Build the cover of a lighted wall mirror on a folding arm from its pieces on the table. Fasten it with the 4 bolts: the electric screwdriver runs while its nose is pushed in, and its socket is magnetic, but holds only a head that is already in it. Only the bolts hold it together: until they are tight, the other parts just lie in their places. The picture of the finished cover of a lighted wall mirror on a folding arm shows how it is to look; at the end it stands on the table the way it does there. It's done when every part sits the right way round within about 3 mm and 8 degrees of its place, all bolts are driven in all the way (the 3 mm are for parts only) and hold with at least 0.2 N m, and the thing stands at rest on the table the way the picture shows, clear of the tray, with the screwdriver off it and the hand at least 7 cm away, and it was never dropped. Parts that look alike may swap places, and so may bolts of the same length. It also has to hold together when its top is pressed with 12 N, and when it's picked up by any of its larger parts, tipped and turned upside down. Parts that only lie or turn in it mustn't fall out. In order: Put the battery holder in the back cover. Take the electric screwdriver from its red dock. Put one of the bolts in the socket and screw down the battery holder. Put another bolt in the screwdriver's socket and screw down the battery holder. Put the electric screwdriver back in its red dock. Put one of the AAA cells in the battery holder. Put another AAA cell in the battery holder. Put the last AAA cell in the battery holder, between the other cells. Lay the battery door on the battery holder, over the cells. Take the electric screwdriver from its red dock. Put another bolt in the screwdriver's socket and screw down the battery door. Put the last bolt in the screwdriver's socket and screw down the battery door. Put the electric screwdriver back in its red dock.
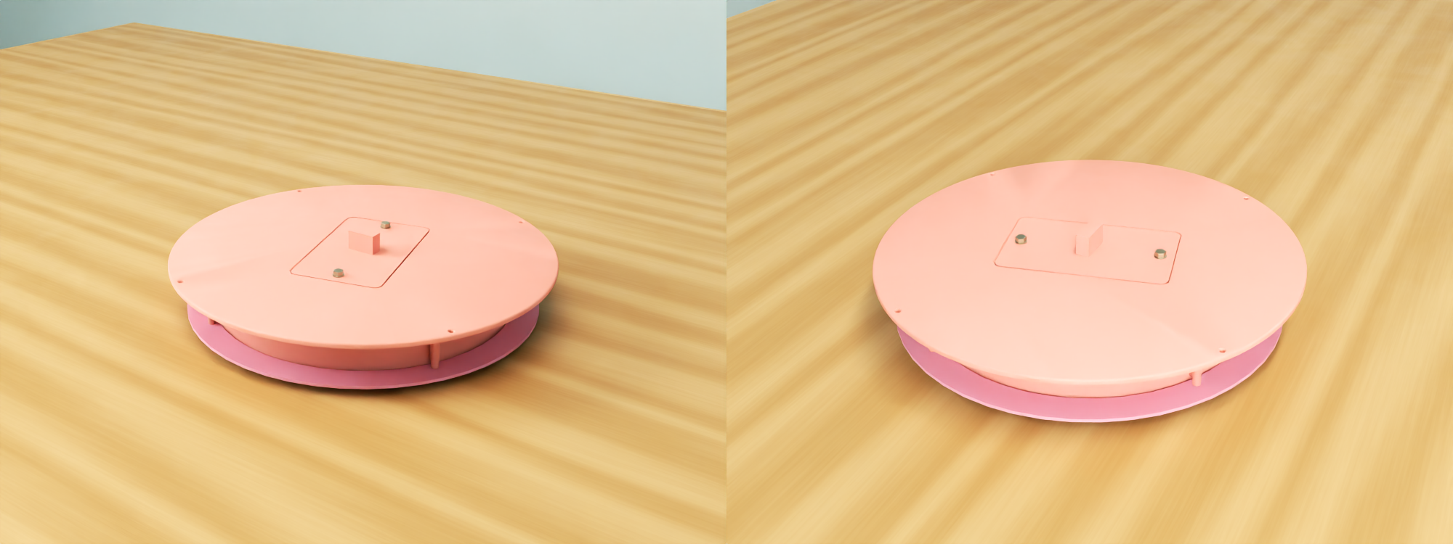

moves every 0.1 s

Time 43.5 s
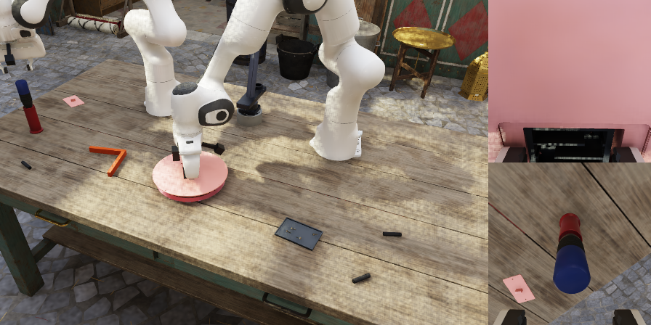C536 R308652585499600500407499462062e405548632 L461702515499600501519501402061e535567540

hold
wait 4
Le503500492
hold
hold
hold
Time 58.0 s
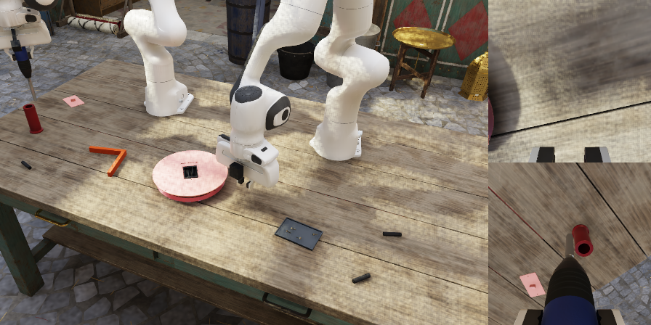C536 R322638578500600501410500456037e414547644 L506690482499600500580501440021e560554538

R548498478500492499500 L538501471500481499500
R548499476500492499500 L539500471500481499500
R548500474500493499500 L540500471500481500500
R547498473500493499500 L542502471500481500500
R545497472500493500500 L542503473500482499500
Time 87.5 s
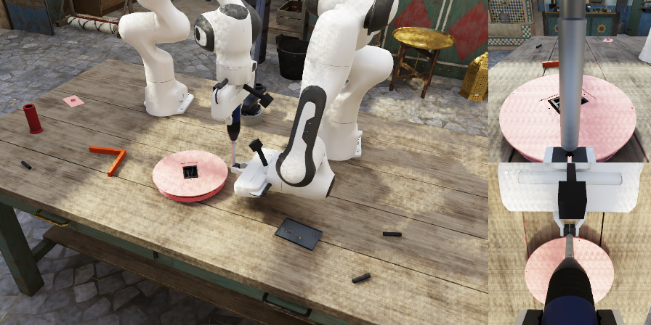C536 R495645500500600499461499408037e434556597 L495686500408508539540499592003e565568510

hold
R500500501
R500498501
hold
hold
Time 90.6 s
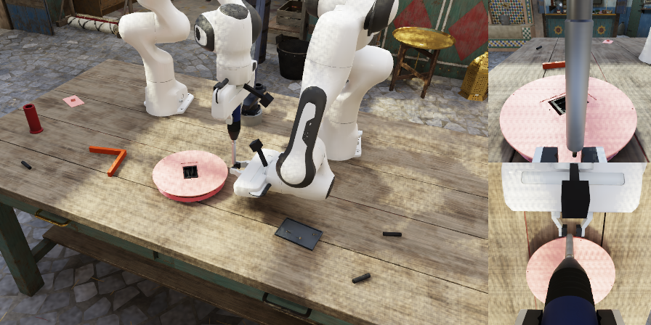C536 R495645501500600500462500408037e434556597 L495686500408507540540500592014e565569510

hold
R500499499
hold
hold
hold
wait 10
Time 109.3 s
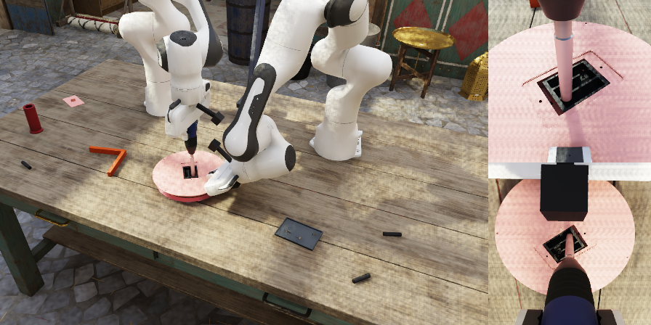C536 R463666511500600500461500408037e427552605 L476700506421550535540501592000e551567520

R500503500
R500504501
R500505501
R500505501
R500505500
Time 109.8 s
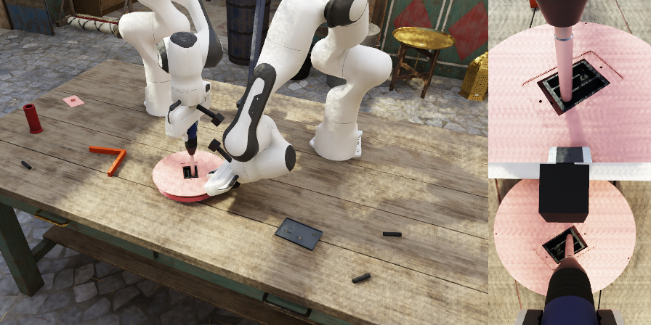C536 R463667511500600500461500408037e427552604 L476700506421550535540501592000e551567520

R500505500
hold
hold
R500505501
hold
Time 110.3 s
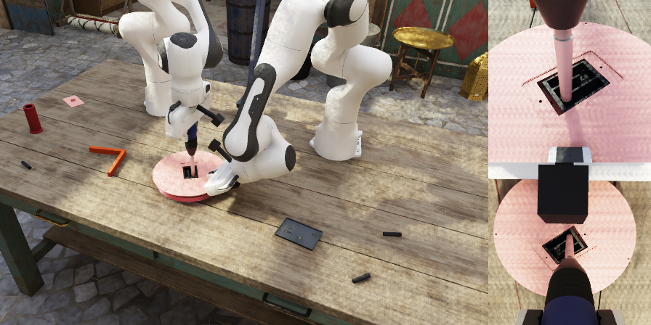C536 R463667511500600500461500408037e427552604 L476700506421550535540501592000e551567520

hold
hold
hold
R500504501
hold
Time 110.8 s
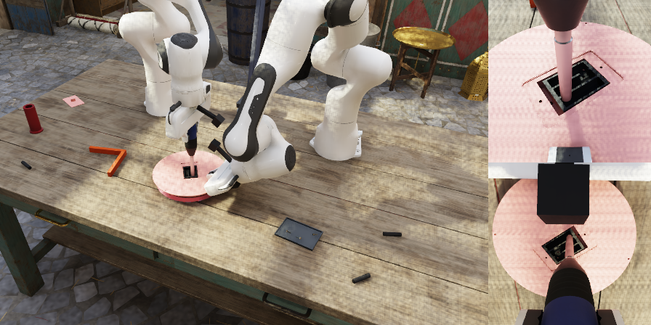C536 R463667511499600500461500408037e427552604 L476700506421550535540501592000e551567520

hold
hold
hold
hold
hold
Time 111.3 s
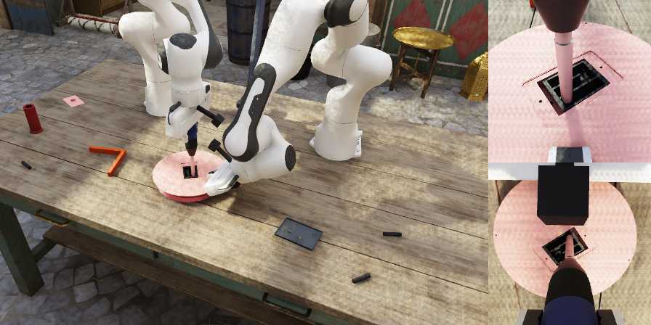C536 R463667511501600500461500408037e427552604 L476700506421550535540501592000e551567520

R499505501
hold
hold
hold
hold
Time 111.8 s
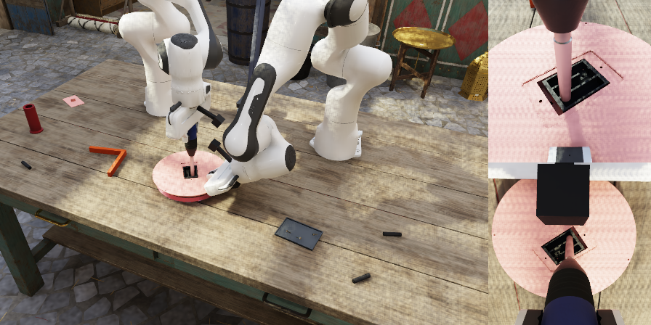C536 R463667511499600500461500408037e427552603 L476700506421550535540501592000e551567520

hold
R499505501
hold
hold
R499506501499501500500
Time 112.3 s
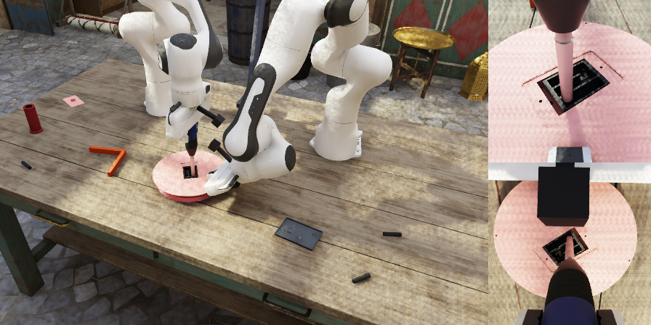C536 R463667511501600500461500408037e427552603 L476700506421550535540501592000e551567520

hold
hold
hold
hold
hold
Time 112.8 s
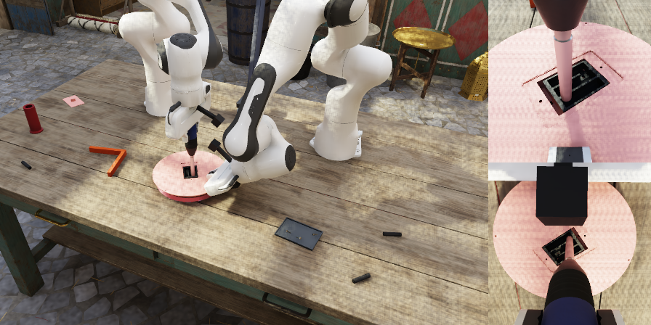C536 R463667511500600500461500408037e427552604 L476700506421550535540501592000e551567520

hold
hold
hold
R499506501
hold
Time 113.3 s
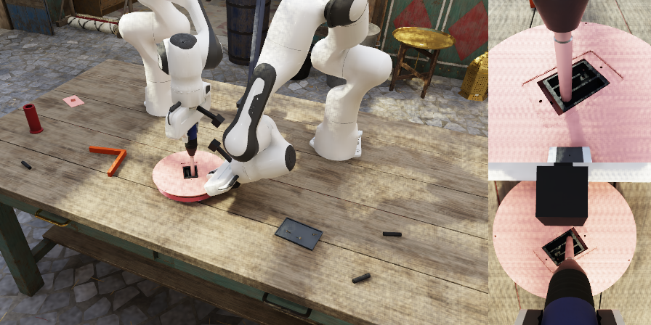C536 R463667511500600500461500408037e427552603 L476700506421550535540501592000e551567520

hold
hold
hold
hold
hold
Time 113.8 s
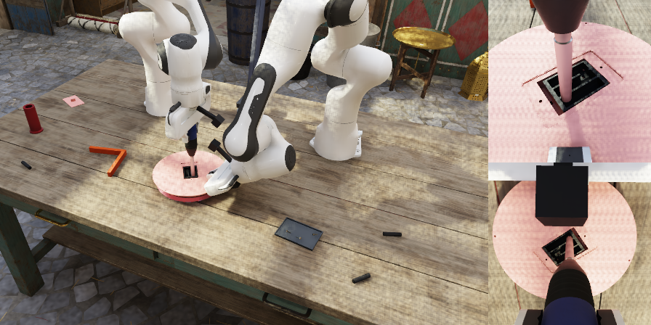C536 R463668511501600500461500408037e427552603 L476700506421550535540501592000e551567520

hold
hold
Re495501496
hold
hold
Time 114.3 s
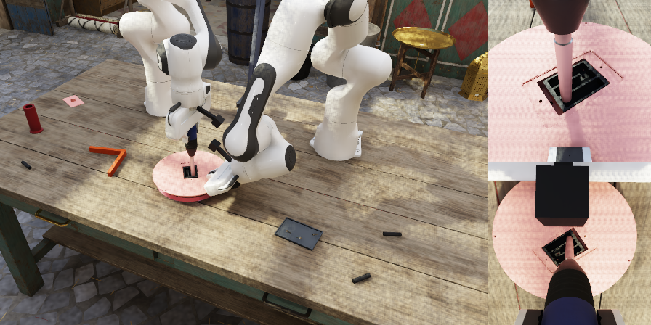C536 R463668511501600500461500408037e426552603 L476700506421550535540501592000e551567520

L500503501
hold
hold
hold
hold
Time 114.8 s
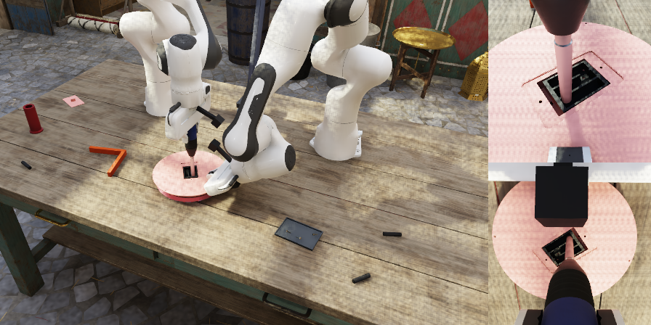C536 R463668511501600500461500408037e426552603 L476700506421550535540501592000e551567520

hold
R499503501
R499502501
R499501501
R499500501
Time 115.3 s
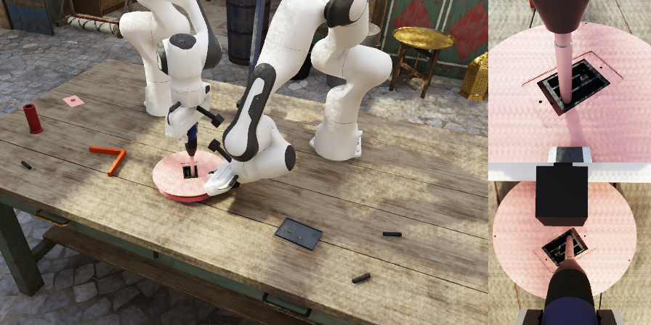C536 R463667511501600500461500408037e426552603 L476700506421550535540501592000e551567520

R499499501
R500499501
hold
hold
hold
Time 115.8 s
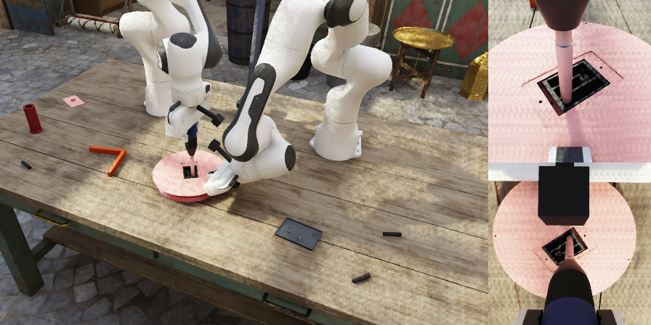C536 R463667511501600499461499408037e426552604 L476700506421550535540501592000e551567520

R499500500
R499502500
R499503500
R500504501
R500504501
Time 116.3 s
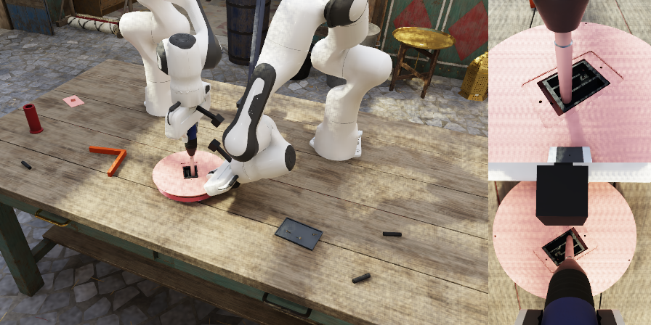C536 R463668511501600499461500408037e426552603 L476700506421550535540501592000e551567520

R500505501
R499505500
R499505501
hold
hold
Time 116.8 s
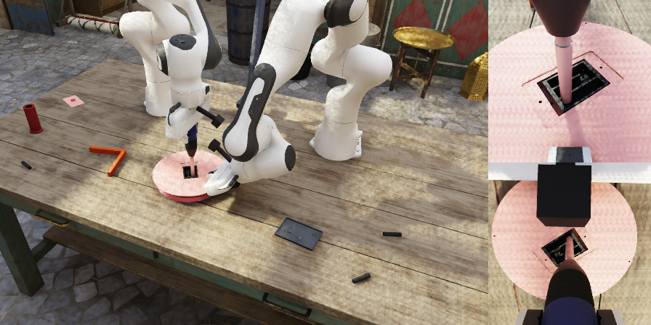C536 R463668511501600499461500408037e426552603 L476700506421550535540501592000e551567520

hold
hold
hold
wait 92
R500501501
R499497501
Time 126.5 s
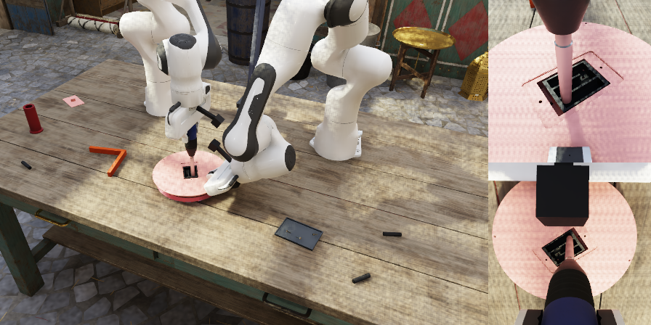C536 R463667511501600499461500408037e426552603 L476700506421550535540501592000e551567520

R499494501
R499492501
R500488500
R500486499
R500479500
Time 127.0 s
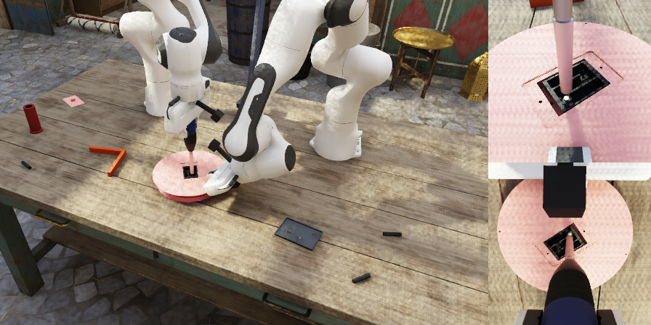C536 R463664511500600500461500408037e426551606 L476700506421550535540501592000e551567520

R500469500
R499462501 L501499501
R495461502500500500500 L502494500
R489461507 L509488496
R484463511499500499500 L519484491
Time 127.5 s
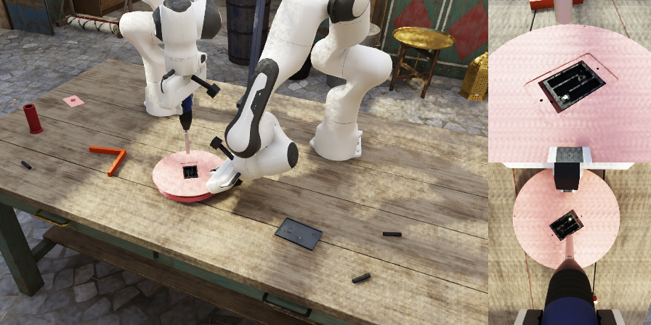C536 R460643513500600499461499408037e427548618 L479697505421550535540500592000e552565522

R485471511 L526482487
R489481507 L529481486500500499510
R494491503 L531485483499500496500
L531490480497500492500
L531497476495500488500
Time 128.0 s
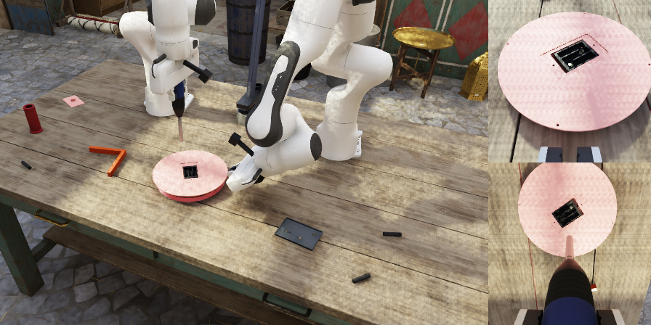C536 R455637516501600499461499408037e426547627 L495689497425558532540500592010e562557528

L531503472493500484500
L530506471493499482500
L528507470492499481500
R500499501 L528507471492499481500
R500499501500500499500 L527506472492500481500
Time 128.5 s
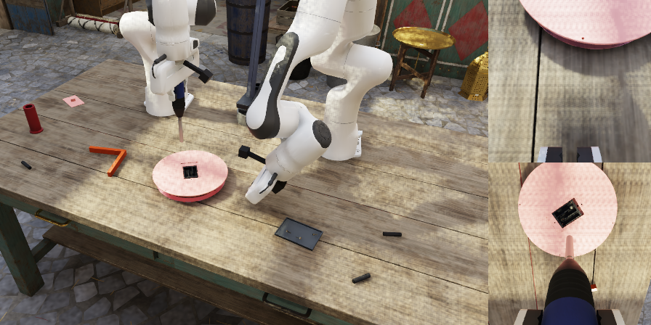C536 R456637516501600499461499408037e426547626 L511692482447582523538499592010e564556530

R500499500 L527507472492500481500
L527508472491499481500
L528509471491499482500
L528507470491499482500
L529506470492499481500
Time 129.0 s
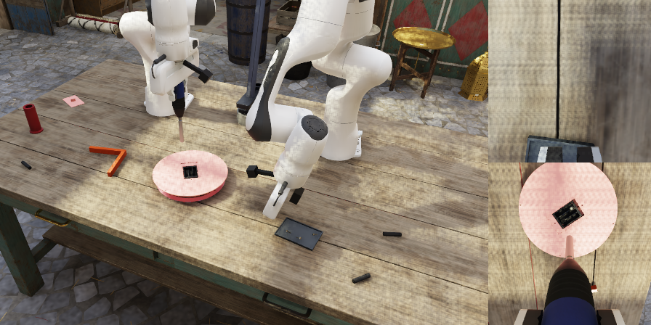C536 R456637516502600499461499408037e426547627 L526696467477597510537499593010e563557528

L528505470492500481500
L525510473493500484500
L520514477493500487500
L513518487495500491500
L506517495
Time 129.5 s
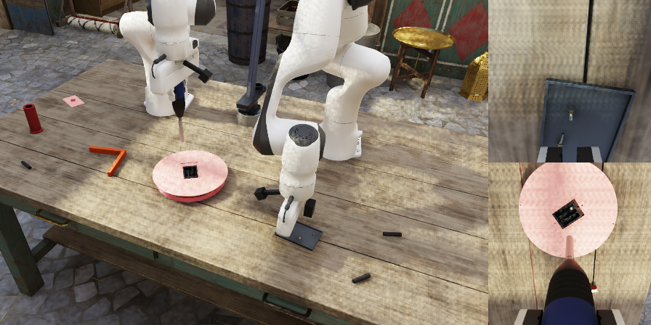C536 R456637516502600499461499408037e426547627 L536702456500600501537499593010e556562524

L502511500
L501504500
hold
hold
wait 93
L500503500500499500500
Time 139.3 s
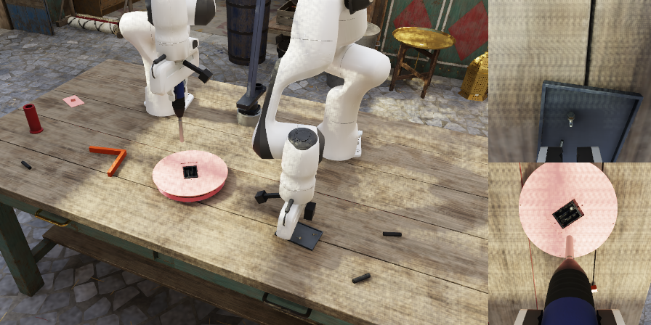C536 R456637516502600499461499408037e426547627 L537704456500600500537500593010e555563522

L500508501500497500500
L500511501500496500500
L500512501500496499500
L501510501
L500507500500499500500
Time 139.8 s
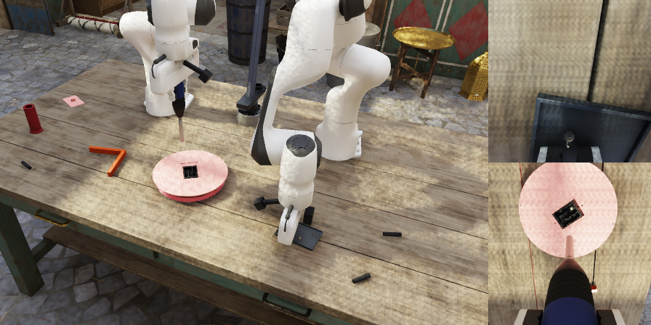C536 R456637516502600499461499408037e426547627 L537709456501600500532499595010e552566520

L500504499
L500503500
hold
hold
L500500500500500500497
hold
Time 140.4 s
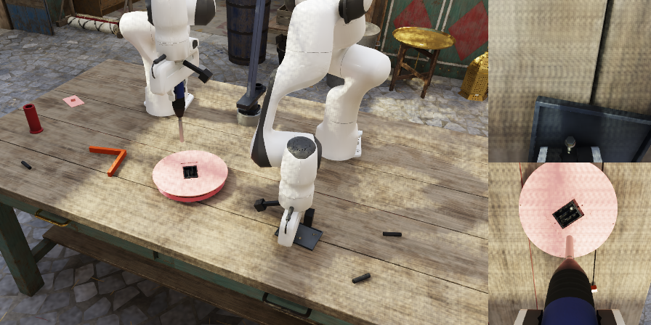C536 R456637516502600499461499408037e426547627 L537710456501600500531499595010e552567519

hold
L500500500500500500497
hold
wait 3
L500500500500500500509
hold
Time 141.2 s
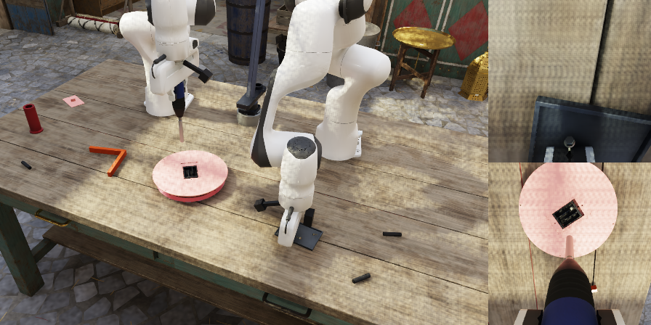C536 R456637516502600499461499408037e426547627 L537710456501600500531499595002e552567519

hold
hold
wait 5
Le495501503
hold
hold
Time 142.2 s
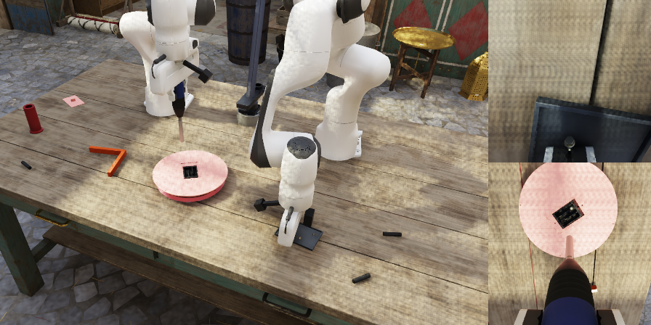C536 R456637516502600499461499408037e426547627 L537710456500600500531499595003e551567519

L500500500
hold
hold
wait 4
R503499499 L500496500
R509499498 L499491500
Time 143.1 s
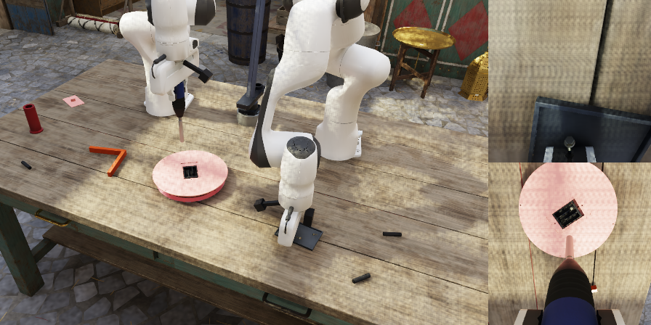C536 R456637516502600499461499408037e426547626 L537710456501600500531499595003e551567520

R518499493 L497482503501500504500
R526500486 L494474510503501509500
R535500482 L488474518507501518500
R542500482 L480479525512501526500
R546500481 L477484530514502532500
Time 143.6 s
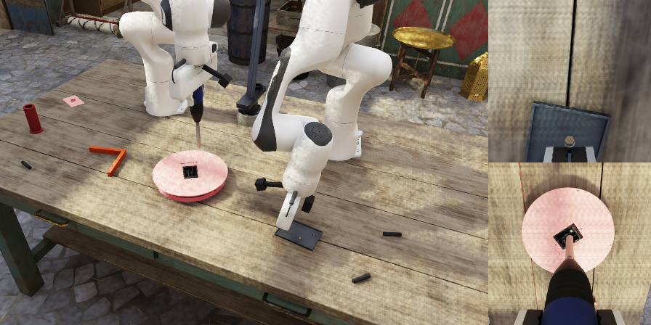C536 R469637510501600499460500408037e428549615 L533700462483598506532500595003e563559524

R547501479 L475486531514502535500
R544501479500500500500 L476488531515502536500
R539500481 L477487530515502535500
R529499485 L478486530515502535500
R519498490 L477486530515501536500
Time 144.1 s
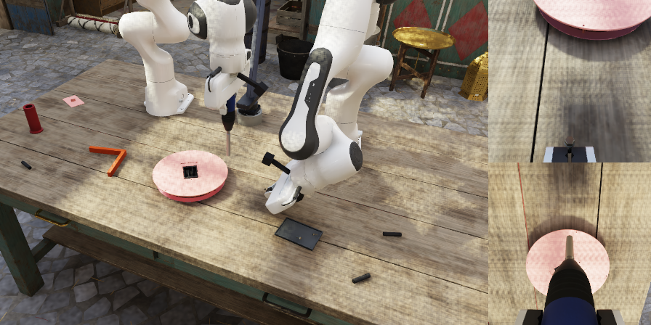C536 R493637499501600499460499408037e431555598 L519692480427562531537498593003e572558522

R510498495 L476486530514501535500
R504499499 L473486530513501533500
L472489527510501526500
L473494522507501518500
L474497516505501510500
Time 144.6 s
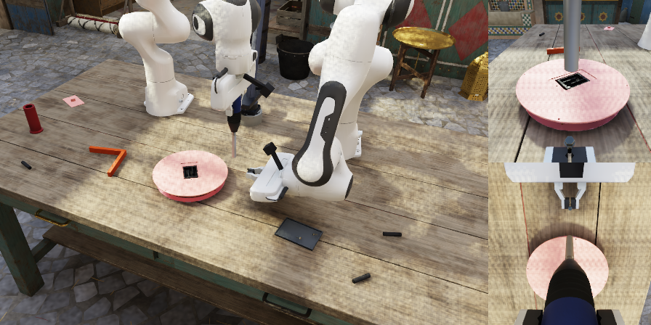C536 R496637498501600499461499408037e432556597 L505686494409513539540500592003e573567509

L474499514503500505500
L477499512501500502500
L483500509
L490500505
L496501502
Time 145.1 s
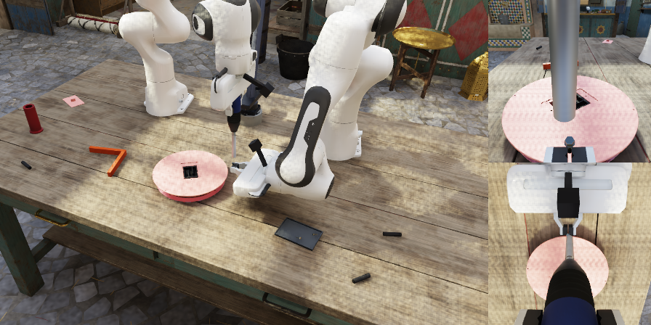C536 R495637498501600499461499408037e432556597 L495685499409508540540500592003e569569508

hold
L500500500
hold
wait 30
R500502501
R499505502
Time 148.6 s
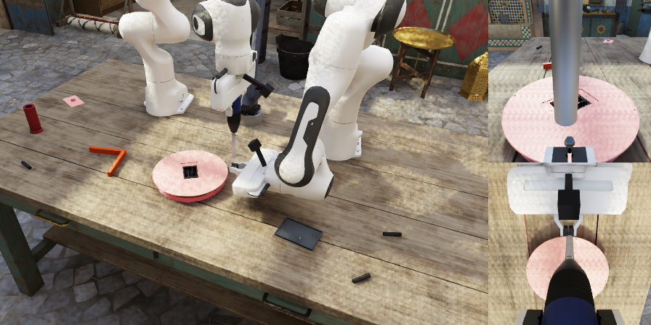C536 R495638498501600499461499408037e432556597 L494686499409508540540500592003e569569508

R497508502
R496510502
R498509502
R499507501
R500504500
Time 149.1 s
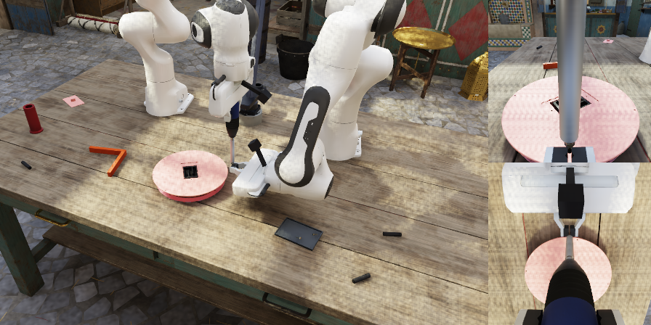C536 R494643499501600499461499408037e431556596 L494686499409508540540500592003e569569508

R500503500
R500503500
R500503500
R500504500
R500505500
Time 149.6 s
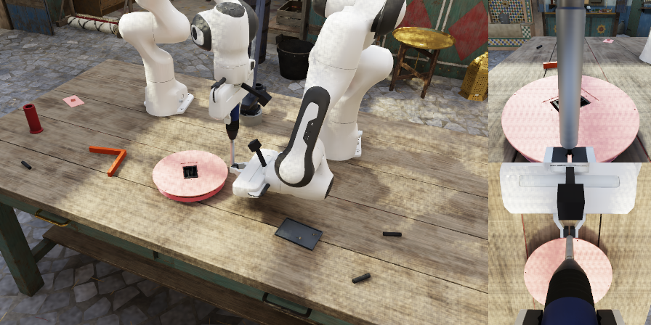C536 R494644499501600499461499408037e432556596 L494686499409508540540500592003e569569508

R500506500
R500505500
R500505500
R500503501
R500501501
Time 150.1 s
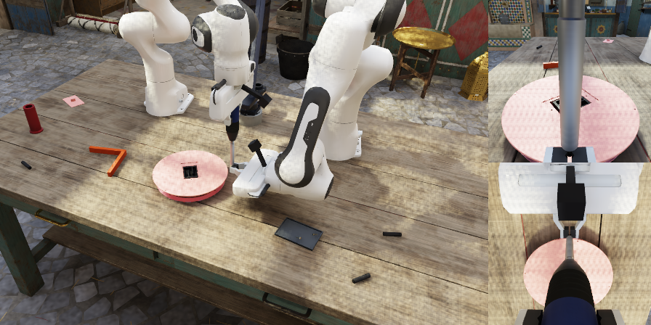C536 R494645499501600499461499408037e432556595 L494686499409508540540500592003e569569508

R500499500
R500499500
hold
R500500500
L500499500
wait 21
L500500500500500500514
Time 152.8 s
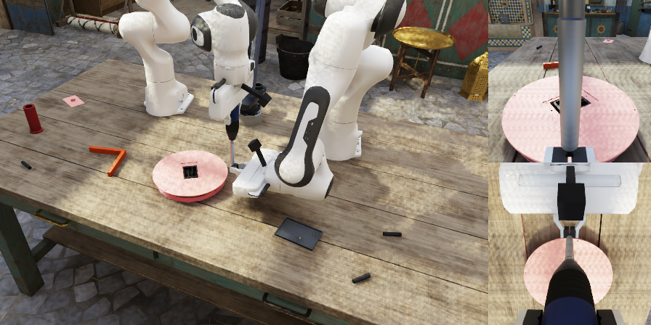C536 R494645499501600499461499408037e432556596 L494686499409508540540500592003e569569508

L500500500500500500511
hold
hold
hold
hold
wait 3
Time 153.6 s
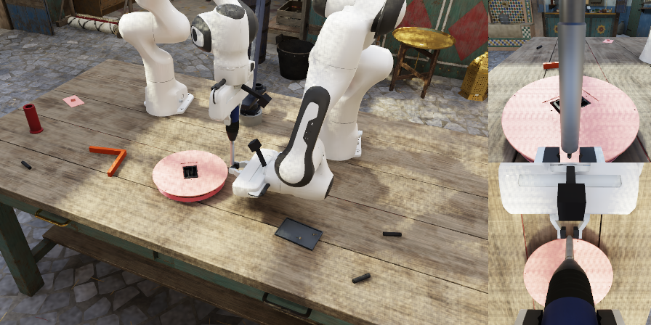C536 R494645499501600499461499408037e432556595 L494686499409508540540500592014e569569508

hold
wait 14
R499499500
R495499502
R489499505
R479500510
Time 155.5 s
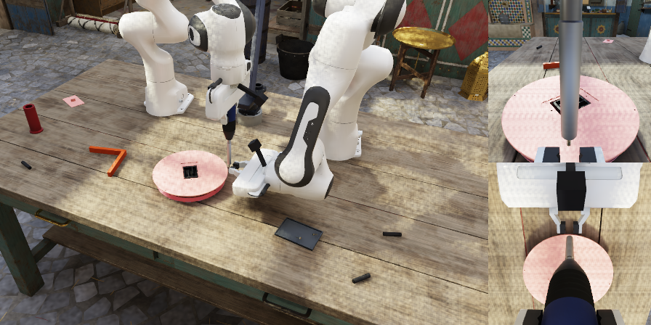C536 R491645501502600499461499408037e431555597 L494686499409508540540500592014e569569508

R471503514 L500500500500500500497
R463509519 L498501501499500499496
R459514523 L496503503498500496509
R455515524 L489506507496500491497
R455515524 L483507509494500487500
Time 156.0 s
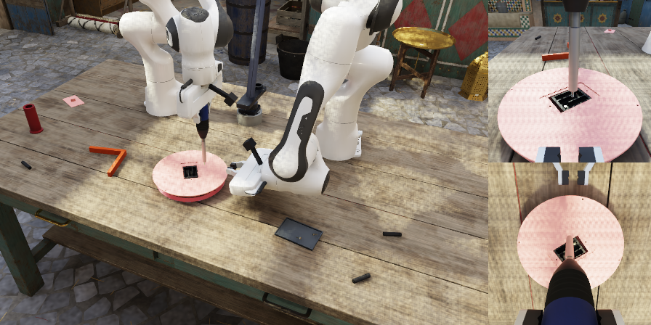C536 R470652511502600498461499408037e428550610 L491688501410517540540500592009e567567510

R460515521 L479509511493500484497
R469517518 L479511510492500483497
R480516513 L479513511492500483500
R489515508 L480513510493500484497
R495513504 L482513509495500489500
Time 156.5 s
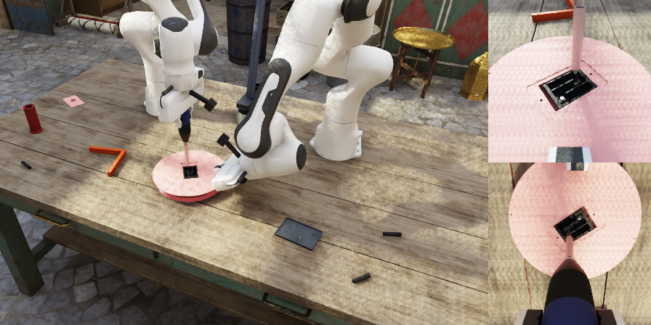C536 R458660519501600499461499408037e426548616 L480694506419546536541500591000e559563519

R497511502 L485513506497499494500
R499506501 L490512504498499497500
L494509503499500499497
L498506501
R500499500500499500500 L500504500
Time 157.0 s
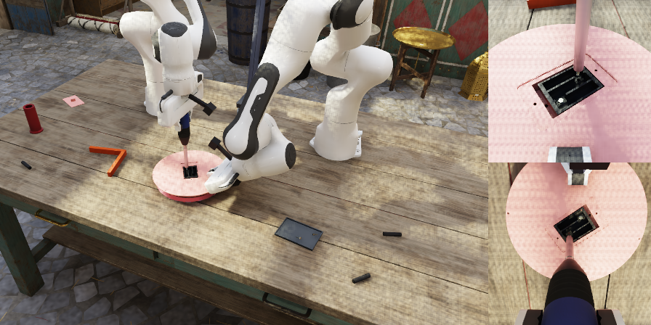C536 R457663519501600499461499408037e426549615 L476699508421550535540500592000e554567518

hold
L501502501
L501502501
L501502501
L500502500
